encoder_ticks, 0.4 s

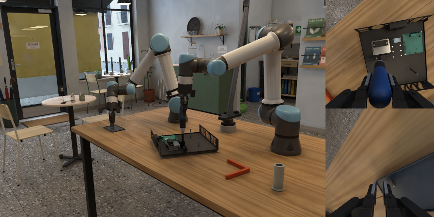R joints -43 14 127 140 65 -5, 544 -545 46, 27 34 -90, -56 -71 -43, 13. L joints 28 4 107 114 89 -9, 444 57 218, 5 -5 -100, -61 -79 0, 32. Camera 1423 1109 567, -61 -76 -22, -78 63 -3
1562,2210,3499,3637,2785,1995,13,2370,2090,3261,3346,3062,1945,32

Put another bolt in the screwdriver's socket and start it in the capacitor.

1562,2210,3499,3637,2785,1996,13,2370,2092,3267,3355,3063,1945,0
